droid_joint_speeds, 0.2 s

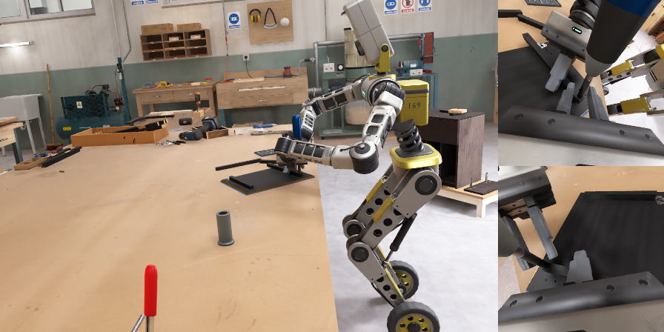R joints 72 19 -101 100 -149 30 47, 436 131 23, 36 73 -58, 90 -44 1, 0. L joints 32 52 -36 98 -67 80 -72, 387 159 55, -18 -81 -56, -98 17 7, 26. Torso joints 313. Base. Camera 317 1846 521, 15 -95 -26, -99 -13 -8

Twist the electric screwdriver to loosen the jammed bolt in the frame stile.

[0.00, 0.00, 0.00, 0.00, 0.00, 0.00, 0.00, 1.00, 0.72, -0.65, -0.41, -1.00, 0.06, 1.29, -0.79, 0.76, 0.000, 0.000, 0.000, 0.00]
